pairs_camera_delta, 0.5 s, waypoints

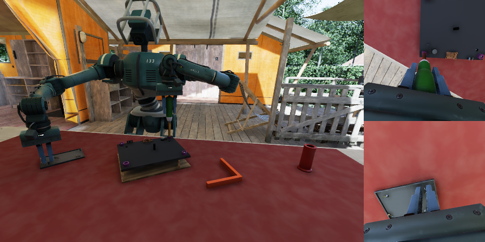R -519 147 647, -1 96 29, -79 17 -59, 11. L -57 -47 761, -2 95 31, -97 5 -23, 34. Base. Camera 370, 2 -95 -30

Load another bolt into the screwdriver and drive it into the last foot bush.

R: position x=-1 y=+12 z=+4 rotation rx=+0.0 ry=+0.1 rz=+0.0 | L: position x=+0 y=+3 z=+1 rotation rx=+0.1 ry=+0.0 rz=+0.1 grip=-34 | base forward=+0 left=+0 turn_left=+0.0
